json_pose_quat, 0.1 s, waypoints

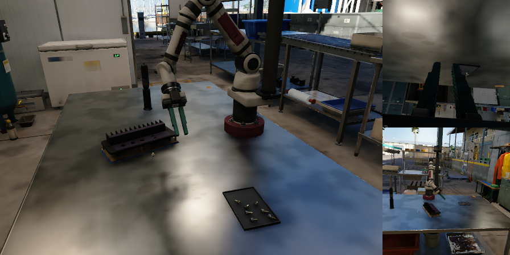R 324 173 112, -2 68 -73, -100 -2 1, 19. Camera 518 965 480, -25 -88 -40, -96 29 -2
{"arm": {"position": [0.324, 0.173, 0.112], "rotation": [0.254, -0.665, 0.651, 0.265], "gripper": 0.019}}

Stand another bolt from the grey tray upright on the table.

{"arm": {"position": [0.296, 0.242, 0.104], "rotation": [0.225, -0.720, 0.593, 0.282], "gripper": 0.022}}
